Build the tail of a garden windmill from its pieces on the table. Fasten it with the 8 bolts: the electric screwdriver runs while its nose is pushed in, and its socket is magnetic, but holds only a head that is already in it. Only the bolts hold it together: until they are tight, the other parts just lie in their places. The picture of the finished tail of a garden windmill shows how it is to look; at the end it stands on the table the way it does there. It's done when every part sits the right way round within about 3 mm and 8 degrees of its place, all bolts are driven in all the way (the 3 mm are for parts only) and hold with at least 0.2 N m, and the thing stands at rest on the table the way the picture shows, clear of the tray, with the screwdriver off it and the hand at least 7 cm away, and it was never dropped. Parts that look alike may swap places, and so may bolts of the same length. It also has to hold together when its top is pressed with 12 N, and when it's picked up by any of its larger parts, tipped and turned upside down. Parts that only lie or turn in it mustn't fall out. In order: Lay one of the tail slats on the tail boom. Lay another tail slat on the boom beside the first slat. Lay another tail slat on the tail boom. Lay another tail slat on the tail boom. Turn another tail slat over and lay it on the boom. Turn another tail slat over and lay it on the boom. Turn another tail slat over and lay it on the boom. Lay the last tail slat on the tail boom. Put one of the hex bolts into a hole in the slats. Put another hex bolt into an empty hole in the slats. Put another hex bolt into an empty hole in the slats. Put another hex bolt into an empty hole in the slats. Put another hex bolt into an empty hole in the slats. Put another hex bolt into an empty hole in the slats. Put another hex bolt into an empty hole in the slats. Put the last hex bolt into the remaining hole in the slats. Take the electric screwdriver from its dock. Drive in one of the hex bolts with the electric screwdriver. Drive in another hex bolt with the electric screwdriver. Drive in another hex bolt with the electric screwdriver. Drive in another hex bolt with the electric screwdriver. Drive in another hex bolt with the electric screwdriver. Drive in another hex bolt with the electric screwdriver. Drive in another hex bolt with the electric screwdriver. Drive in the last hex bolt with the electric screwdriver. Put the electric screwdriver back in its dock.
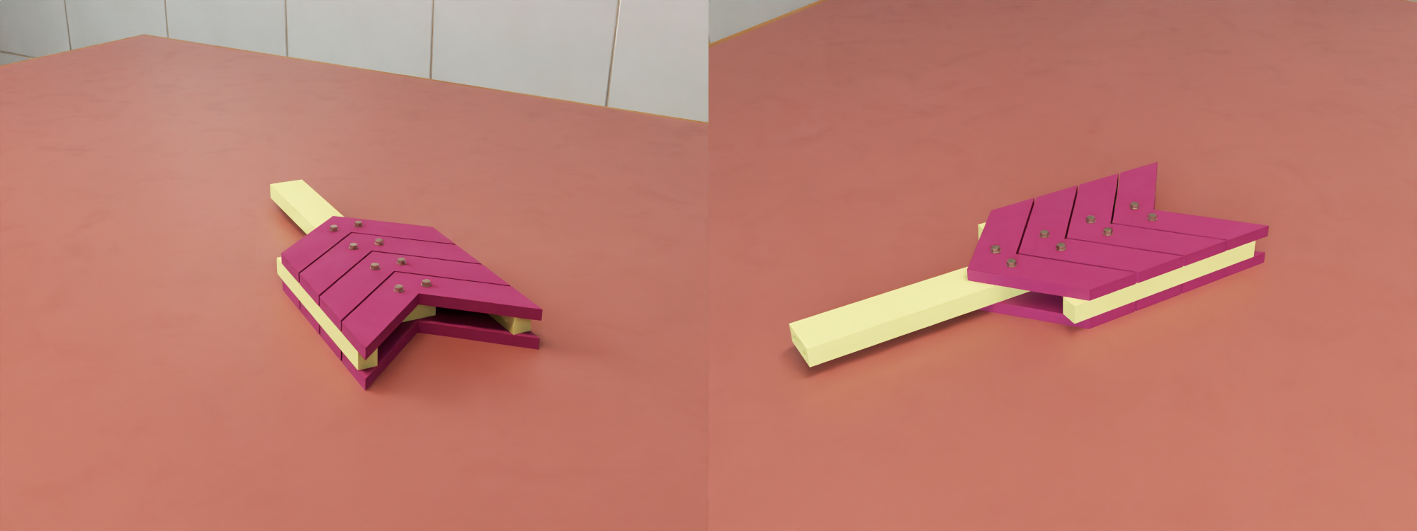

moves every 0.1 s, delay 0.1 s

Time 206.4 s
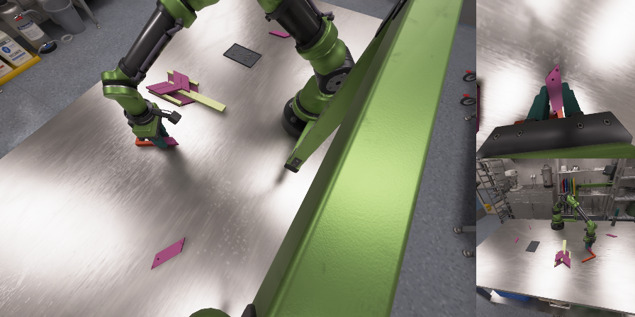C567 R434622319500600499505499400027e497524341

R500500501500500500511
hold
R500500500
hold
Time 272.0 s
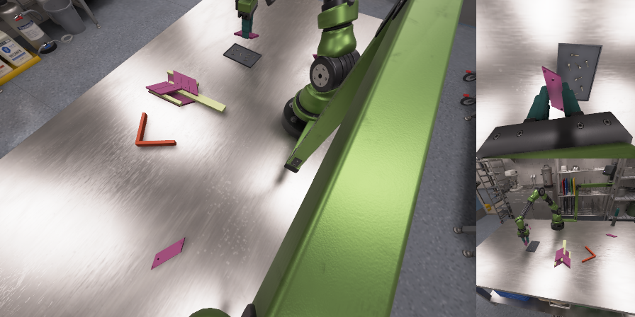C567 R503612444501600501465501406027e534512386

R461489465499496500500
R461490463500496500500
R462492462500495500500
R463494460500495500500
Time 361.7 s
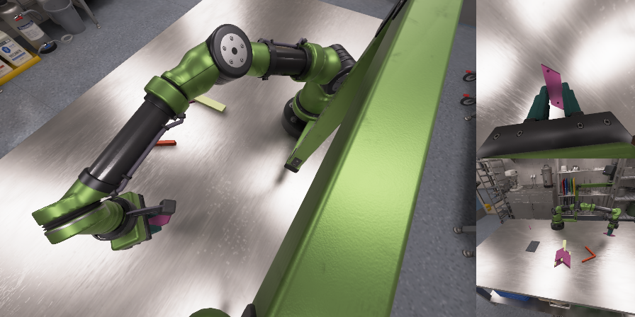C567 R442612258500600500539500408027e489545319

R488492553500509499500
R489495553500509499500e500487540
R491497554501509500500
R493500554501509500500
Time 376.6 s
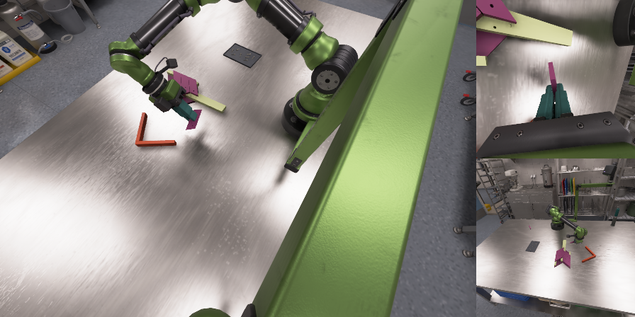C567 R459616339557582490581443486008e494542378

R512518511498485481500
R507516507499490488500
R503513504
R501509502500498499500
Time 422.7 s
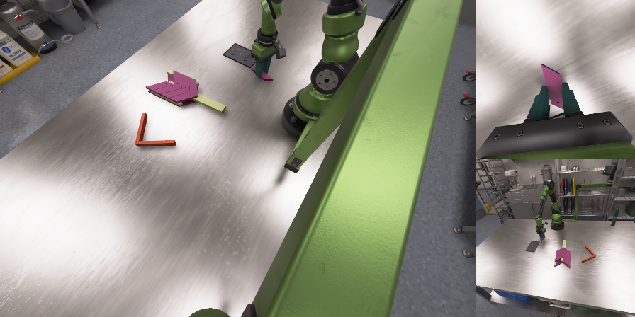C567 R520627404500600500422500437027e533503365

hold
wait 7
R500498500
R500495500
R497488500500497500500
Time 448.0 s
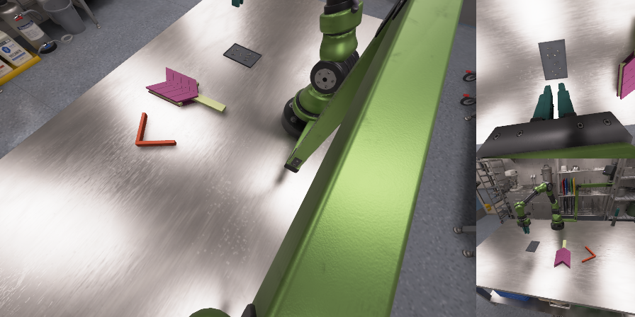C567 R495582437500600500448500415014e531505371

R499516498500495500500
R499529497500491500500
R498542496500488500500
R497550495500487500500
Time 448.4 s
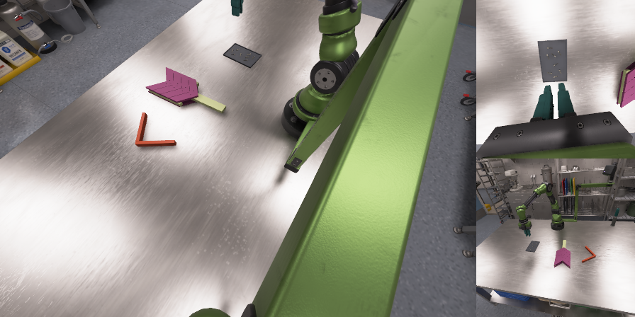C567 R494591436500600500456500410014e530506372

R497553495501487500500
R497553496501488500500
R498548497500490500500
R499540497500492500500
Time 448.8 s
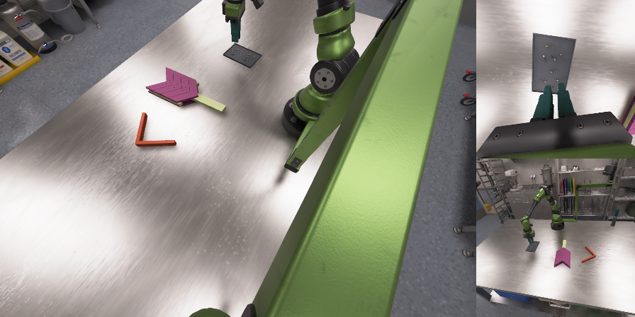C567 R493613434501600500474500403014e525511377

R500526498500495500500
R499514499
hold
R500501500
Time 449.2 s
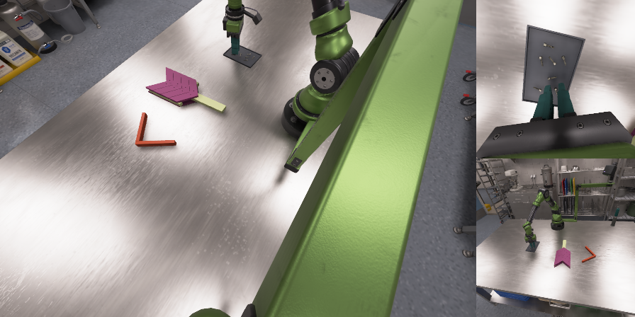C567 R493623434500600500480500402014e522515382

hold
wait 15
R500502500
R500504500
R500507501
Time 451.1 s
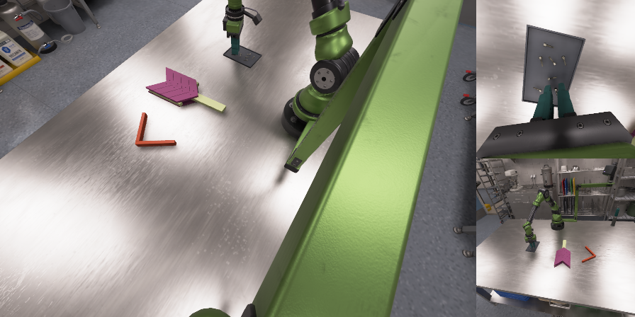C567 R493624434500600500480500402014e522515382

R500509501
R499508500
R500506500500500500494
R500503500
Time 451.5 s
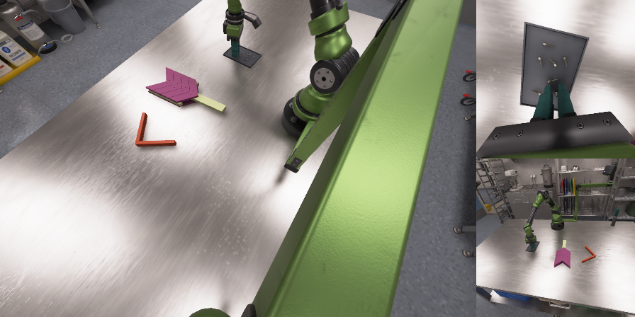C567 R493627434500600500480500402014e521517384

hold
hold
hold
R500501500500500500497
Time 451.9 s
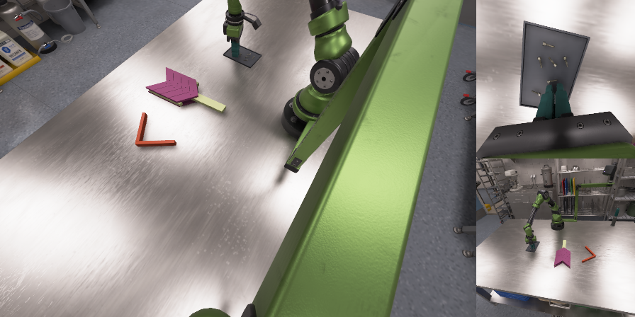C567 R493627434500600500480500402007e521517384

hold
hold
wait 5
Re504500503
hold
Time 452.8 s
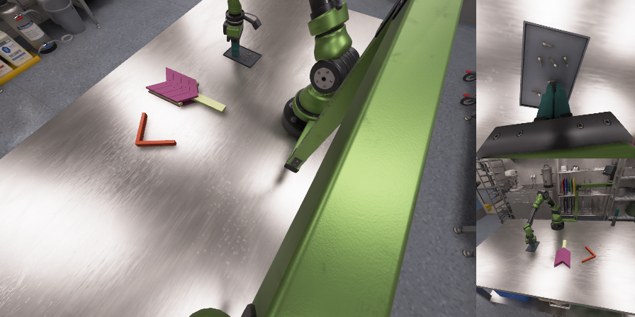C567 R493627434500600500480500402006e521517384

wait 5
R500500500
R500498500
R499491499500501499500
R496483497500504497500
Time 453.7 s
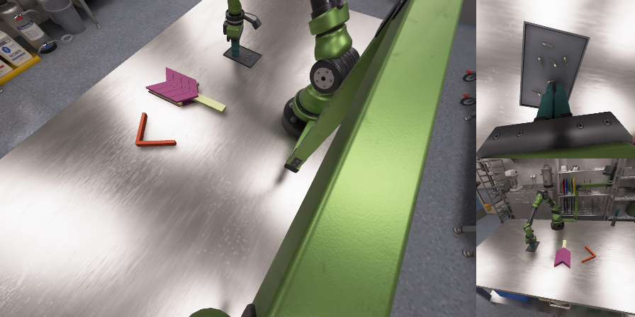C567 R493627434501600500480500402006e522517385

R491478492498509494500
R486476485495516489500
R482477479493522484500
R479481474491525482500
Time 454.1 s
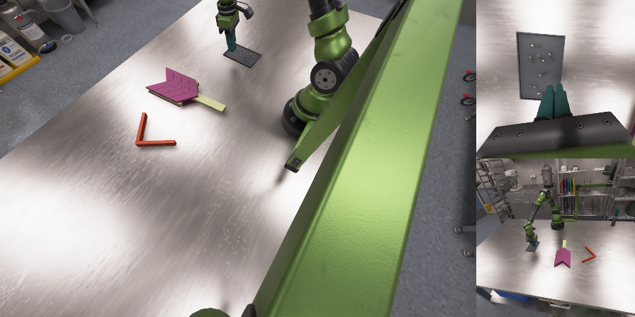C567 R488617429512599494463499407006e519516380

R476486471489528481500
R473488468486530481500
R472490464483531483500
R472492463481531485500
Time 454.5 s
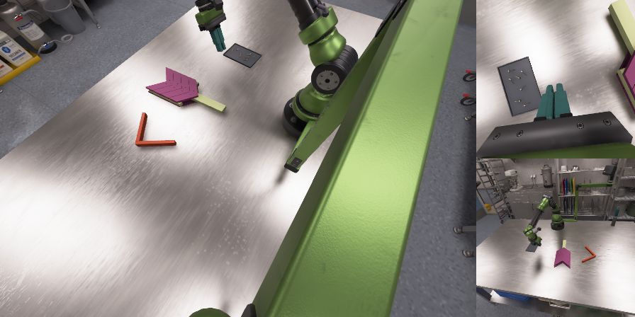C567 R478611416531590469428501431006e507525379

R471494463479531487500
R469494462478531489500
R468494462477532492500
R468495462476532495500
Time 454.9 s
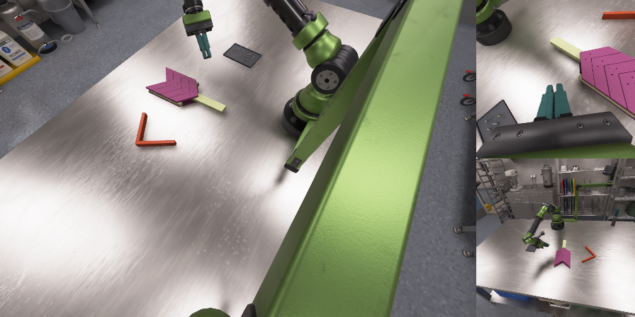C567 R465607400523569432405501470006e501538385

R468497463475531498500
R468499463475531500500
R470502465477531503500e491499486
R473505469480529505500
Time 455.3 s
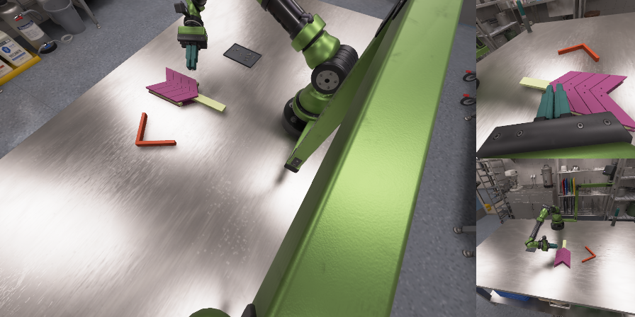C567 R451606384488539409401502514006e499541386

R477509475483524505500
R482512481487519504500
R488514487492513503500
R495514494496507502500
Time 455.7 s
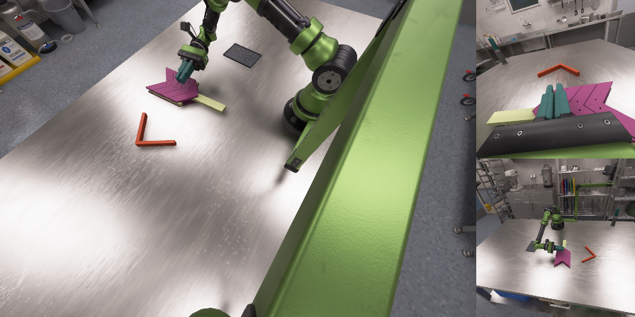C567 R442610374456516412411503545006e495542381

R499512498
R500507500
R499503500
hold
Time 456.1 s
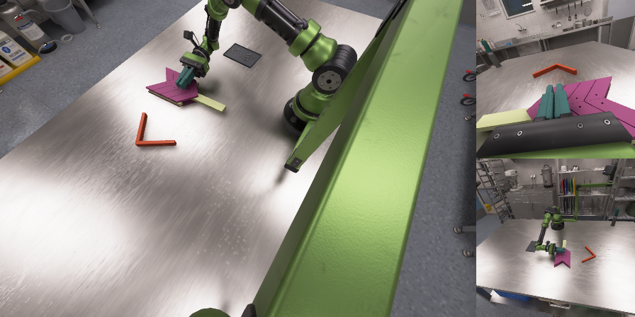C567 R442614373453514413412503548006e494546381

hold
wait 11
R501501500500499499500
R501502499500498498500
R501503499500497497500
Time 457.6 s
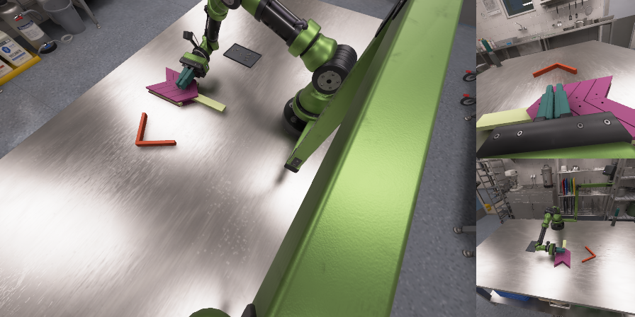C567 R442615373454515412412503547006e494546381

R500503500
R500502500
R500502500
hold
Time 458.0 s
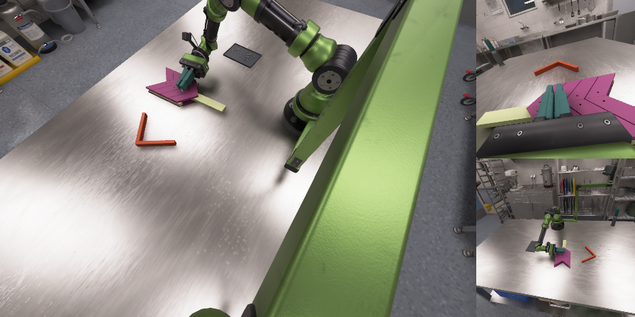C567 R442616373456516411411505545006e493547381

R500501500
hold
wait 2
Re507497509
hold
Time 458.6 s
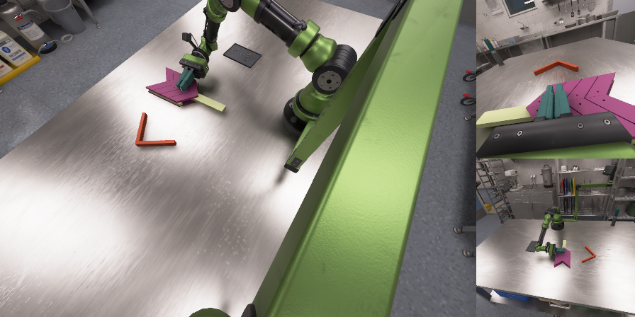C567 R442616373456516411411505545006e493547381

hold
hold
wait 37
R500501500
R501501500500500500507
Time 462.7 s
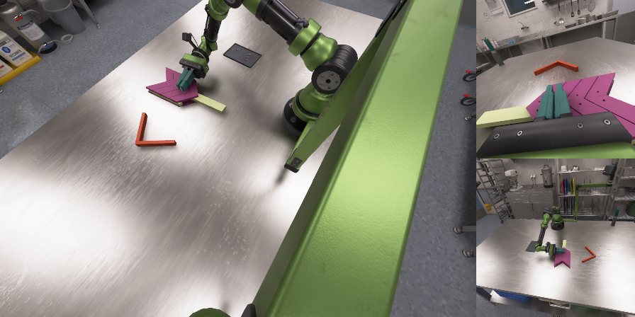C567 R442616373456516411411505545006e495547383

hold
hold
hold
hold
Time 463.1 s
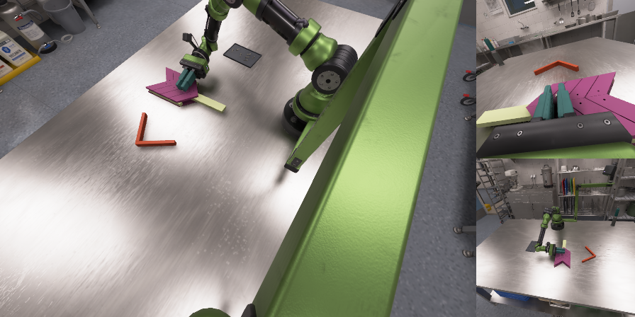C567 R442616373456516411411505545013e495547383

R499498500
R500494500
R502487501501498500500
R506484504503494499500
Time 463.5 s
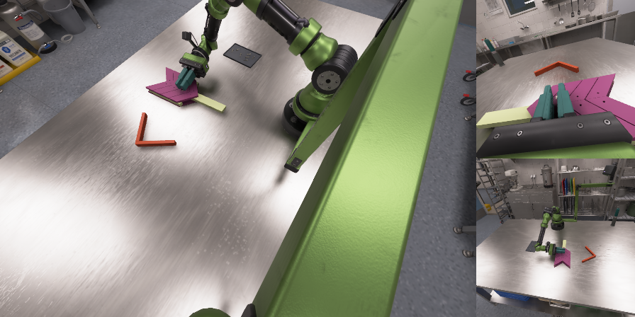C567 R442615373457516411411505545013e495546383

R511483509506487498500
R519486515509480497500
R527488521512472497500
R532492525515467498500
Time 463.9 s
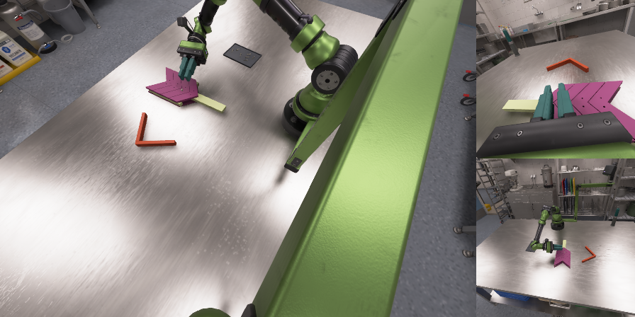C567 R448608378478527406403504524013e498542385

R534495528517465500500
R534497529516465502500
R533499529515466503500
R532501528515466505500
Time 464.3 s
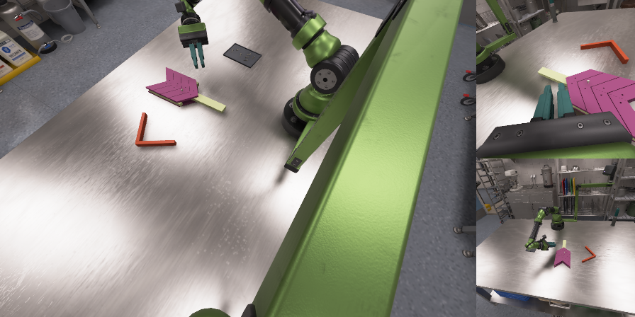C567 R462606390523549416403503475013e502544392

R533501529515465508500
R534502530514464510500
R533503530512463511500
R531504530511463512500
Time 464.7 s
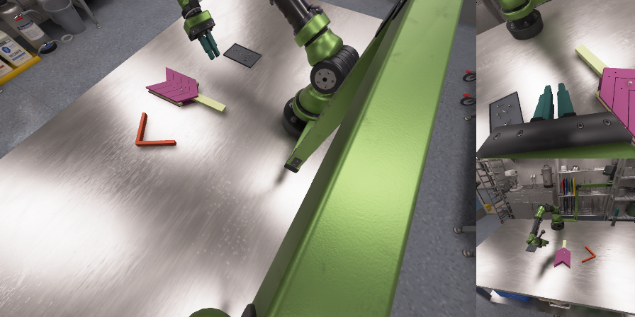C567 R476606403551569448427503432013e505539391

R529504528509464514500
R529504527507464516500
R529505525505465517500
R527505523503465517500
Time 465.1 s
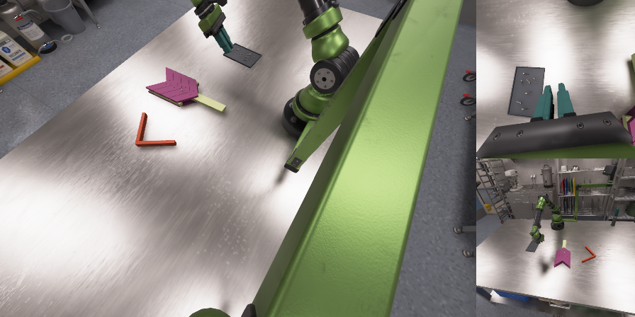C567 R489608415552584486471502404013e514523386

R525505521501467516500
R524507520499467516500
R525509519497466516500
R526510518495465516500
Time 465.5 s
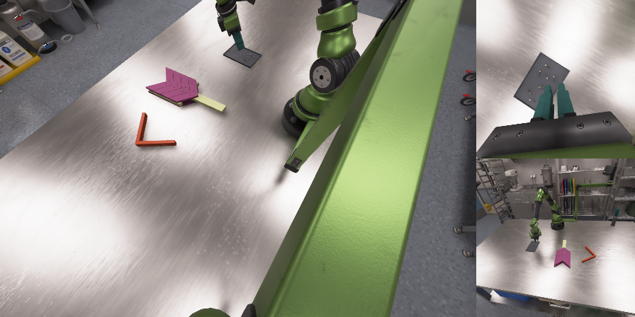C567 R500611424531595507521500402013e529511382

R526511516493465515500
R524512514492468514500
R521515510492472511500
R516517506494479508500
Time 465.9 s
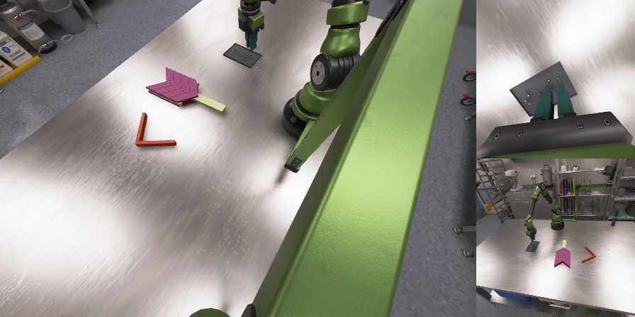C567 R511616430507600506564500423013e544507383

R510517504496486505500
R506515502498493502500e501506509
R502510501499497501500
R500505500
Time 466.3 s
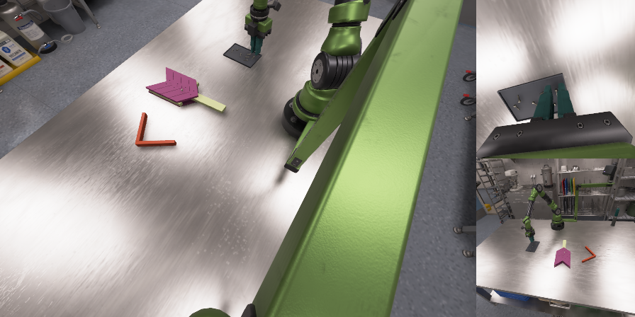C567 R514623432500600501577500436013e550510388

Re496500499
hold
hold
hold
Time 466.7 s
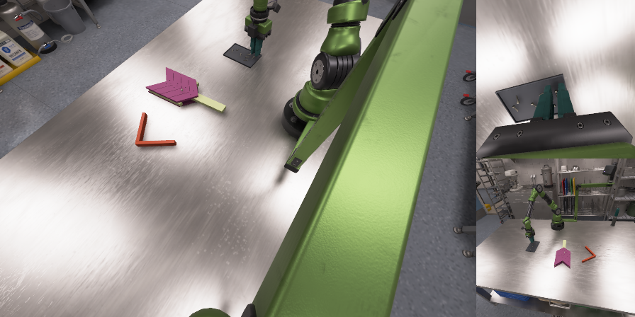C567 R514624432500600500577500436013e548510389

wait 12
R500501500
R500503500
R500505500
R500508500
R499508500
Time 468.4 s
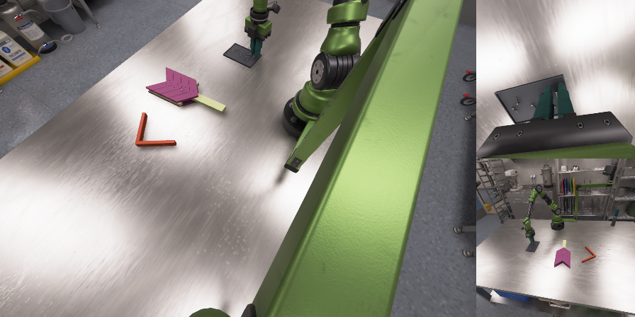C567 R514625432500600500577501436013e548511389

R499507500500499500500
R500504500500499500495
hold
R500501500500500500495
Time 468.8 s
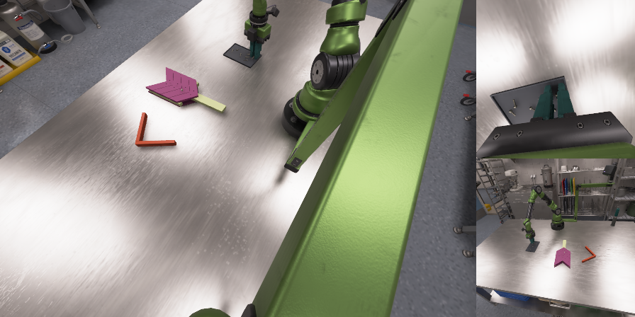C567 R514627432500600500578500437013e547512391

hold
hold
R500501500500500500497
hold
hold
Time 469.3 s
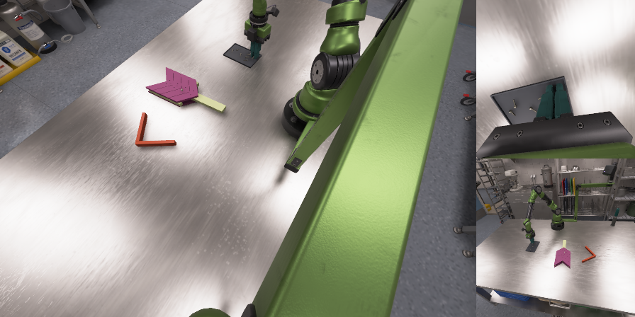C567 R514627432500600500578500437007e547512391

hold
hold
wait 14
R500499500
R500495500
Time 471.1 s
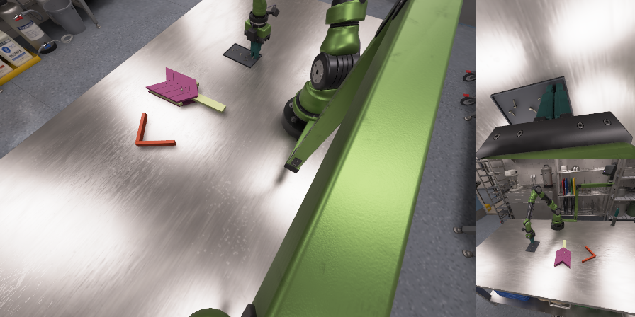C567 R514627432500600500578500437006e547512391

R498488499501503499500
R495481497502507497500
R489478494505514494500
R484479491507522492500
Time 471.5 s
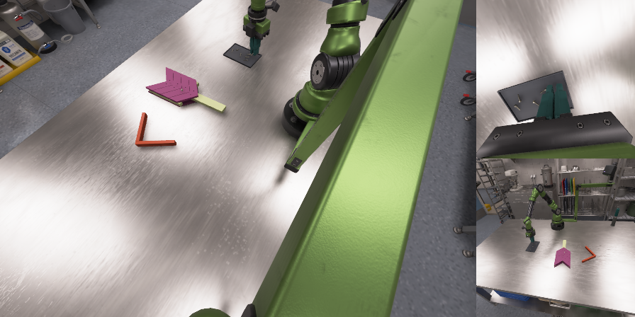C567 R513621431503600503573500431006e547510387

R479482486508529489500
R477485484508533486500
R476487482506535484500
R476489480504536483500
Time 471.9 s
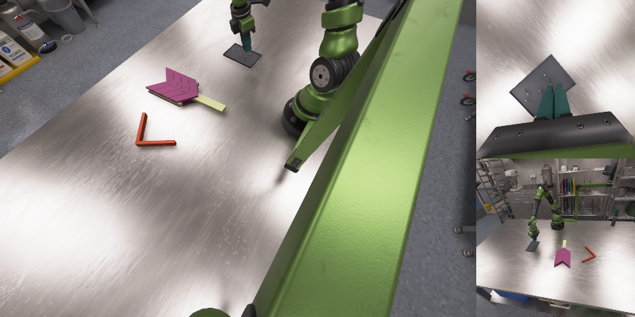C567 R504614425523597509537500407006e535507379

R476490477503536483500
R476491475501535482500
R476493474498535482500
R476494472495536483500
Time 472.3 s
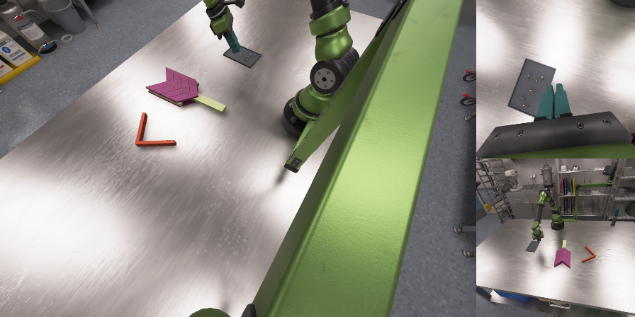C567 R493609415548587493485500401006e520515379

R476494470493536484500
R475494469491535485500
R475495470490534487500
R475496471488533489500
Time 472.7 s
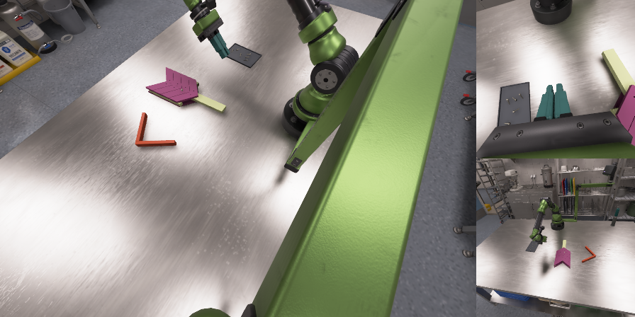C567 R483607402554573457438500422006e508528384

R474496470487534490500
R472496468485535491500
R470497468484536493500
R470498469483536496500
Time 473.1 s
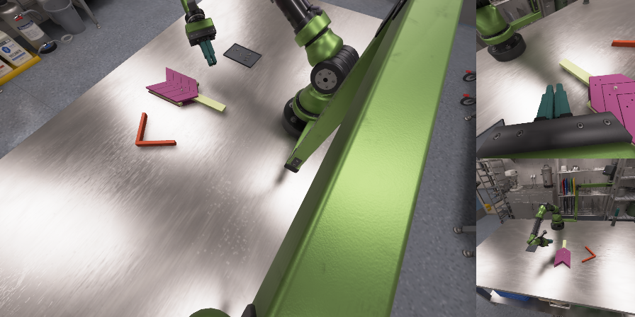C567 R471605389533554422408500462006e504537389

R469500470483536498500
R470502471483536500500
R471504473483535502500
R473506476485533503500
